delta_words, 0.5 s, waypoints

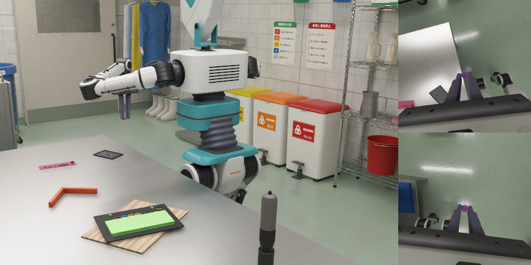R 6 542 2456, -1 100 0, 84 1 54, 20. L -362 503 2090, -1 100 0, 84 0 54, 20. Base. Camera 1400, 0 27 96, 100 -1 0

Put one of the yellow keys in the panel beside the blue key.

R left 36 up 1 near 5 ccw 3 close 6 L left 12 near 29 ccw 3 tipright 1 close 6 B434500502
